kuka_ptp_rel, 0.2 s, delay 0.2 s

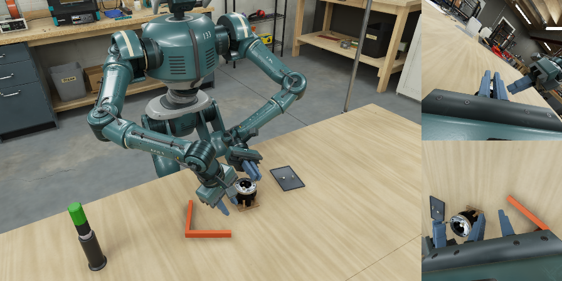R joints 73 28 -79 68 89 -72 16, 579 -117 81, 5 34 -94, 35 -89 -30, 30. L joints 65 18 -114 98 -34 -83 -41, 534 1 107, 98 -18 0, -16 -90 41, 8. Torso joints 361. Base. Camera 1119 -418 721, -75 35 -56, 46 89 -5

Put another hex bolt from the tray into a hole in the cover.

L: PTP_REL {A1 -0.21, A2 0.12, A3 -0.14, A4 -0.06, A5 -0.28, A6 -0.02, A7 0.19}
L: GRIP(0.0)
